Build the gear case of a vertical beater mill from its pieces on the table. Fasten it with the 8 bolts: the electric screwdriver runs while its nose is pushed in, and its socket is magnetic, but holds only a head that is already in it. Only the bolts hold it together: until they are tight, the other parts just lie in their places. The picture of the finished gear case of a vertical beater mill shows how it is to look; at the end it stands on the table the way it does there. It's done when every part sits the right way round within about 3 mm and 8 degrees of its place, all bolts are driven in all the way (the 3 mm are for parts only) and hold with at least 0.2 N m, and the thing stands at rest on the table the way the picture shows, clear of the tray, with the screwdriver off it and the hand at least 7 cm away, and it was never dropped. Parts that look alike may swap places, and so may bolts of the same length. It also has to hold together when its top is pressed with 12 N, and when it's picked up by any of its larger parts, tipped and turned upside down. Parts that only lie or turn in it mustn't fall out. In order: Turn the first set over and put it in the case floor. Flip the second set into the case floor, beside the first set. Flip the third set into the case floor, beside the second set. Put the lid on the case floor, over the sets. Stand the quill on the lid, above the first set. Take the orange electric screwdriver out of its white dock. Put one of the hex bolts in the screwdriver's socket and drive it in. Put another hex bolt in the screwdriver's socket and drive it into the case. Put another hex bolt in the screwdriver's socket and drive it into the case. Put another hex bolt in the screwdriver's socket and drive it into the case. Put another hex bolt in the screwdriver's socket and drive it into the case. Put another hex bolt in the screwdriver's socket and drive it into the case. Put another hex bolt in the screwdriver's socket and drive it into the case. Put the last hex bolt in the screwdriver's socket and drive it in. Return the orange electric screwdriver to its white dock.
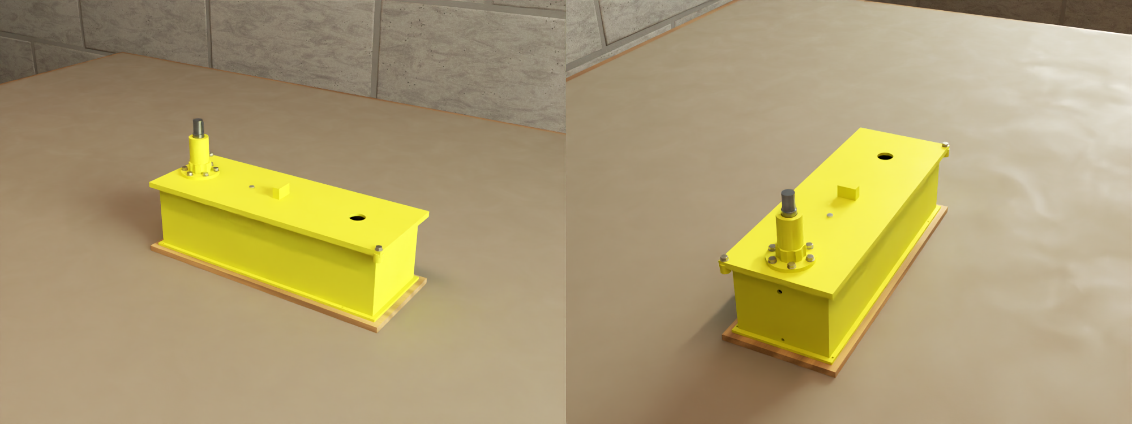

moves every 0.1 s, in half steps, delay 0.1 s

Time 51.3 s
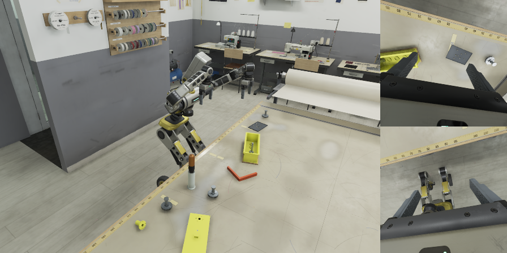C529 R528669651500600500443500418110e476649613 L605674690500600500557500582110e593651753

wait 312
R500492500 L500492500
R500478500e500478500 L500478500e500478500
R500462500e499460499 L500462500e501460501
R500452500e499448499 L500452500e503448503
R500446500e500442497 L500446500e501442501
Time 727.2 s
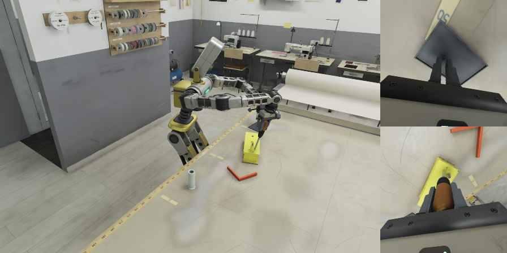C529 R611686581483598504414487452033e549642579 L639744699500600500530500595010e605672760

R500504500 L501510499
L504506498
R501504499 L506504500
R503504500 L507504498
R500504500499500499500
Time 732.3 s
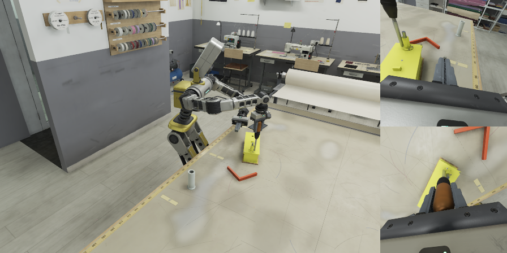C529 R605688583499600501412500452033e535642568 L578712619464524410407503538002e600698741

L486504471495498509500
L494502483
hold
L500500497
hold
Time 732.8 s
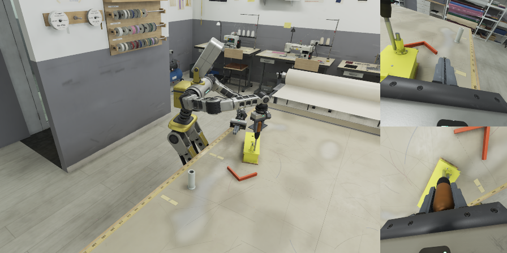C529 R605689583499600501412500452033e535642568 L576712615464520409407501537002e599700737

hold
hold
hold
hold
R500510500
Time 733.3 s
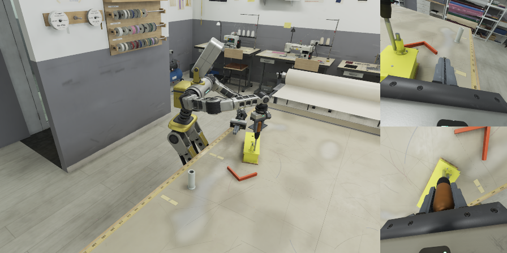C529 R605689583499600501413500451033e535642568 L576712615464520409407501537002e599700737

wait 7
R500508500
R500506500
R500498500
R500490500
R501476501
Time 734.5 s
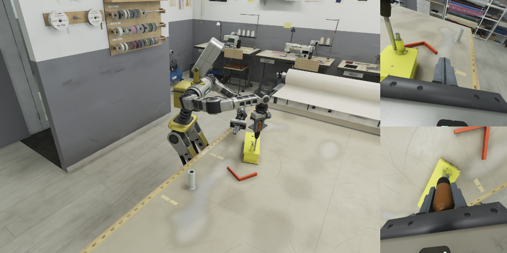C529 R605688582499600501412500452033e535641568 L576712615464520409407501537002e599700737

R504454504500500500500
R505436510
R499434513
R484440520
R464452538
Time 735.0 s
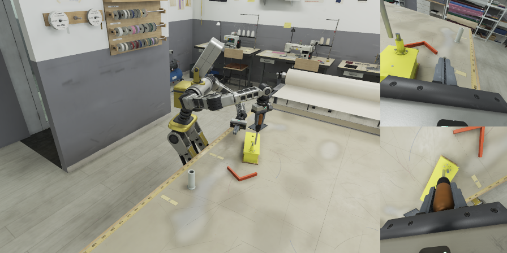C529 R605675585499600501412500452033e537637570 L577712615464520409407501537002e599700737

R449466551
R439476558e466482487
R435482566
R434486570
R438492565
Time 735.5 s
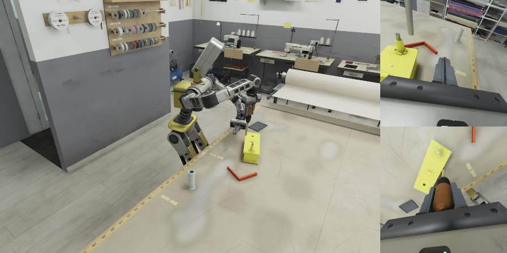C529 R590668599500600500412500452033e529632568 L576712615464520409407501537002e599700737

R445496558
R456500547
R470504532
R484504517
hold
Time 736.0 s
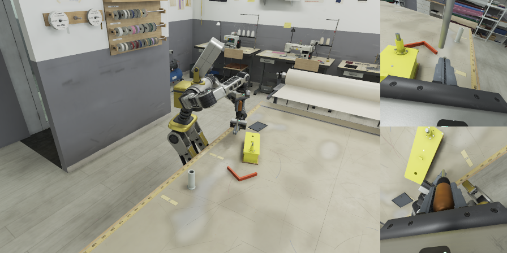C529 R578668612499600501412500452033e525631566 L576712615464520409407501537002e599700737

hold
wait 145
R499500501
R497502506
R496506510
R493510513e499494501
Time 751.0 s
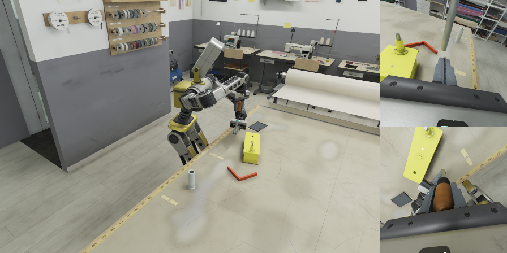C529 R578668612499600501412500452033e525631566 L576712615464520409407501537002e599700737

R496510510500502500500
R497506506500506500500
R500506503500524500500
R500502500500556500500
R500500500500582500500
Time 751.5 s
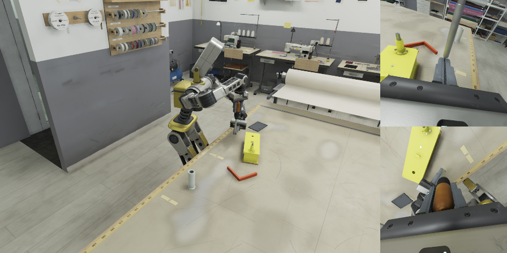C529 R577671615499600501409499459033e525630566 L576712615464520409407501537002e599700737

R499500499500598500500e489482503
R497498500500604500500
R499498501500606500500
R499500501499606501500e492478509
R500500500499608501500
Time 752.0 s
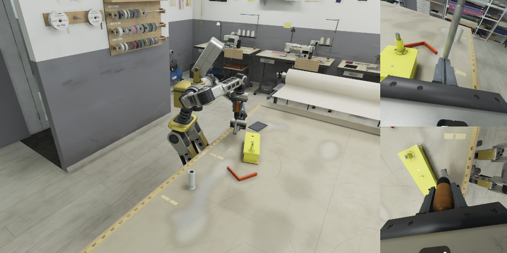C529 R576671615500600501411499545033e523627567 L576712615464520409407501537002e599700737

R500498500500608500500
R499498501500606500500e490478510
R499498501500594500500
R500498503500574500500
R500498500500528500500
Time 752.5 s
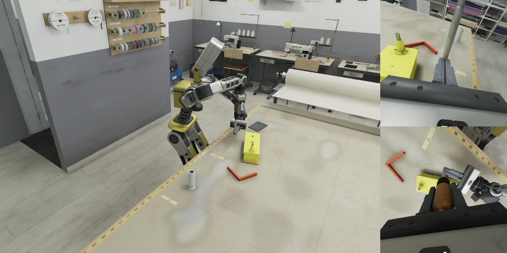C529 R576671615500600501485499599033e520621569 L576712615464520409407501537001e599700737

R500498500500464500500
R501498499500418500500e505514494
R501498499500400500500
R500498500500394500500
R500498500500392500500e508518491
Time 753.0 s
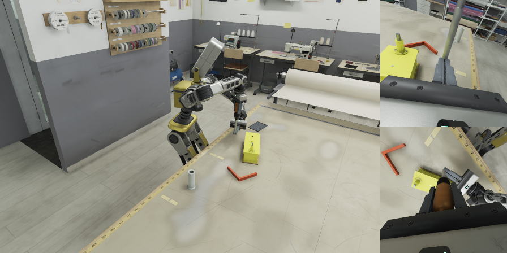C529 R577671615500600501453499588033e521623569 L577712614464520409407501537002e599700737

R500498500500394500500
R500498500500394500500
R501500499500392500500e508518494
R501500499500392500500
R501498501500404500500
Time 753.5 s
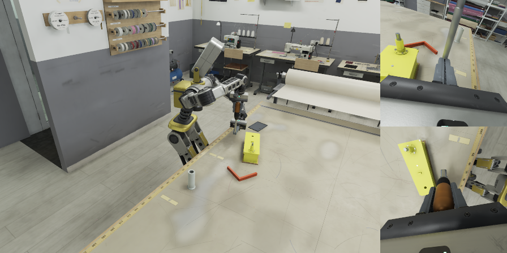C529 R577672615499600501400499508033e524628567 L577712615464520409407501537001e599700737

R501500501500426500500
R500500500501454499500
R500498500501480499500
hold
hold
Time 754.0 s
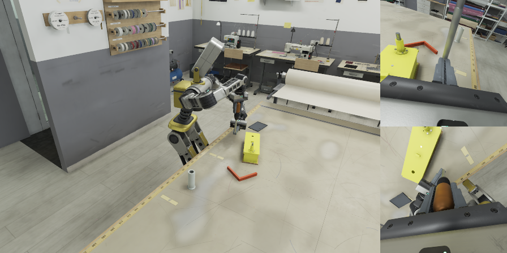C529 R577672614499600501412499452033e526632566 L576712615464520409407501537002e599700737

hold
hold
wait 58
L500500500500500500514
L500500500500500500506
L500500503500500500495
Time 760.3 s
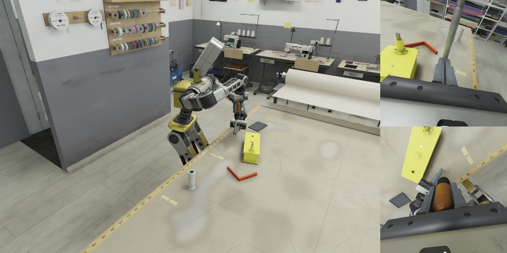C529 R577672614499600501412499452033e526632566 L577712615464520409407501537014e599700737

R503492497500498500500 L505500513501500499500
R504486493e497490503 L512498525
R511482477 L524494539505500494500
R520484458 L534494554511502488500
R531490435501500499500 L549496565519504480500
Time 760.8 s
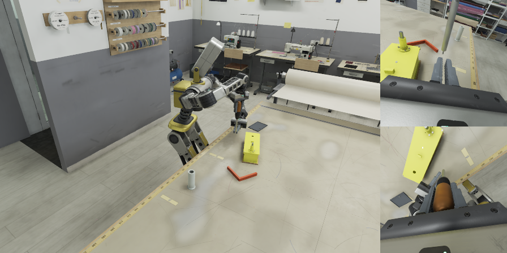C529 R578669612499600501413500452033e525631566 L579712620465523409407502537007e600698742

R537496420 L560500570526506475500
R543498411501500499500 L570504574530508471500
R547500409 L573506577532510469500
R544504412501500496500 L574508578533510468500
R536512418504500493500e497510494 L573510580534512469500
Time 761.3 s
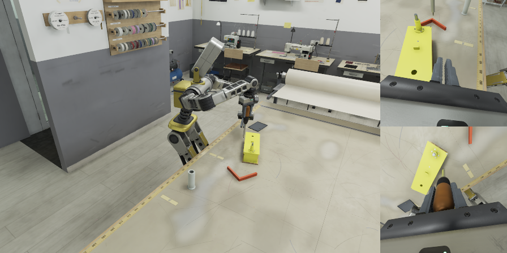C529 R590669589500600502413501452033e525635564 L597712641469555422412515545007e604680756

R519528433508500491500 L573516580534512469500
R504544452510500490500 L573524580535514472500
R495552473510500490500 L572532579536516473500
R495548490508500491500 L572536579536516473500
R497536500507500493500 L569540579536518473500
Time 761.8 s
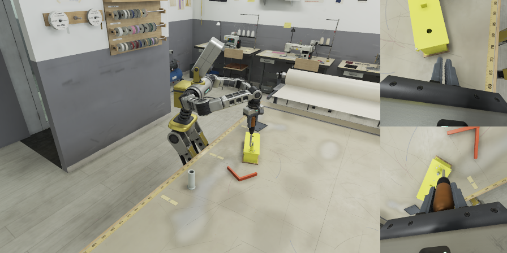C529 R593678576508599510413511452033e520641560 L615717661478581445422520560007e605672760

R500524503 L569542581536518476500e506478497
R500510503501500499500 L569544581536518476500
L569544579538518478500
L563544573538518480500
R500498500 L557544565533516482500
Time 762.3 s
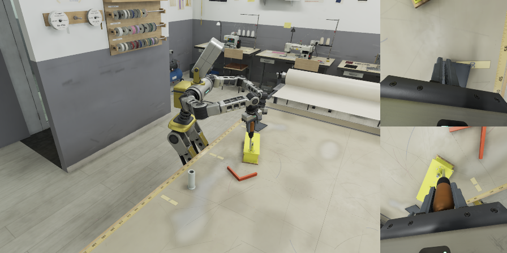C529 R593684576511599513413516452033e517645559 L633728683492597478437512577007e606668759

L547540552526514486500
L534538537518510492500
L519530521510504495500
L507522507
L500512500501500499500
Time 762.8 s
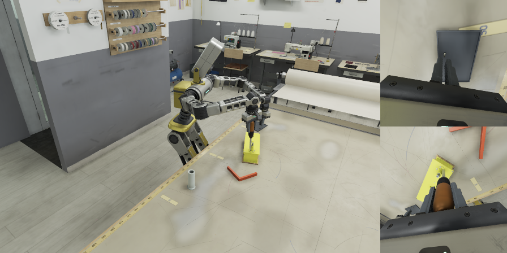C529 R593684576511599513413516452033e517645559 L644739696500600500447500584007e607669755

hold
hold
hold
hold
hold
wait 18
